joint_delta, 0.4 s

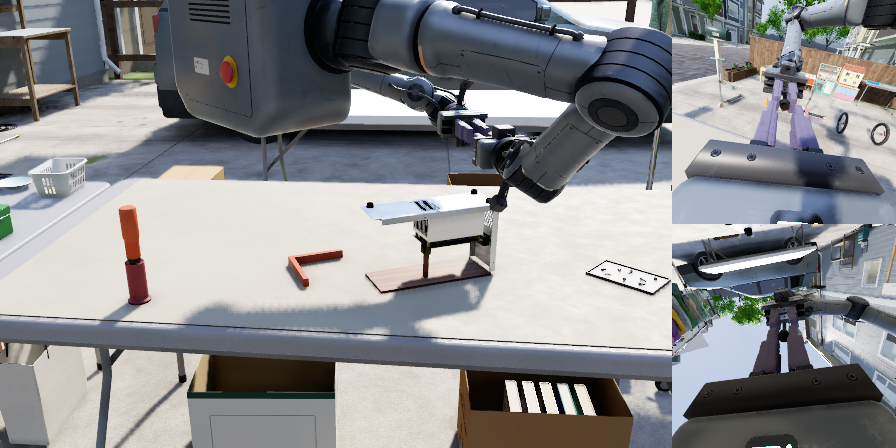R joints 74 79 -123 130 27 14 56, 402 -141 330, 50 86 -4, -86 51 0, 15. L joints 70 25 -94 82 -16 60 -125, 428 -99 333, -50 -87 0, -87 50 0, 22. Torso joints 481. Base. Camera -580 -965 642, 56 75 -36, 79 -61 -2

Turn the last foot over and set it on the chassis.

R492493505494518514506485 L494491505505505487504500 B500500500
